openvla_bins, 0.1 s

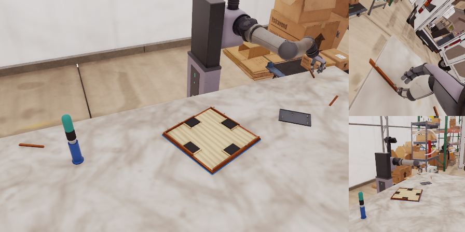R 817 -262 1758, -1 79 62, 100 5 -5, 18, tips 13 25 104, 20 55 106, 5 55 105, -8 33 56. Base. Camera 914, 0 -79 -61

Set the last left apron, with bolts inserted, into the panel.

128 128 128 128 128 128 21 129 133 126 128 125 127 128 125 127 128 128 126 128 128 128
